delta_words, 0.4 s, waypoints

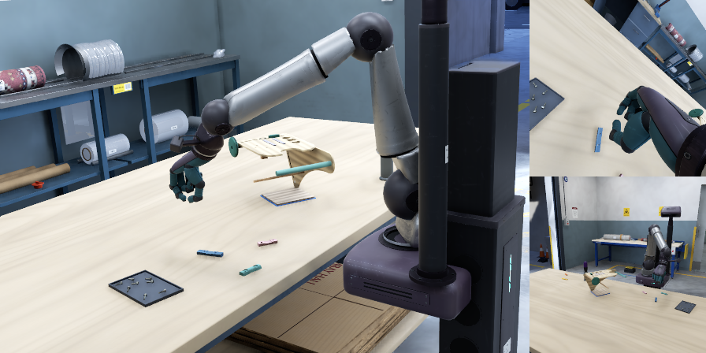R -206 485 1466, 1 100 0, -74 0 67, 3, tips 17 34 107, 18 60 108, 7 44 74, -10 40 66, -21 39 59. Base. Camera 622, -2 28 96, 100 6 0

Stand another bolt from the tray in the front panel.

R left 57 down 72 near 156 ccw 12 close 1t500500500i500500500m500500500r500501499l500500500 B500500500
